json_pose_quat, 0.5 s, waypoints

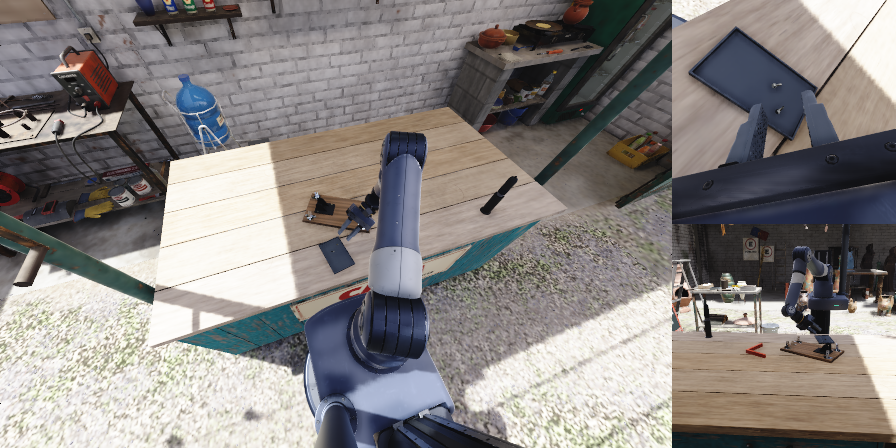R 455 -52 831, -26 75 -60, 51 64 58, 36. Base. Camera 10 130 1604, 54 -18 -82, -31 -95 0
{"arm": {"position": [0.455, -0.052, 0.831], "rotation": [0.230, -0.191, -0.875, -0.380], "gripper": 0.036}, "base": [0.000, 0.000, 0.000]}

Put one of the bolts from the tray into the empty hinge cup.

{"arm": {"position": [0.453, -0.058, 0.825], "rotation": [0.297, -0.438, -0.746, -0.405]}}
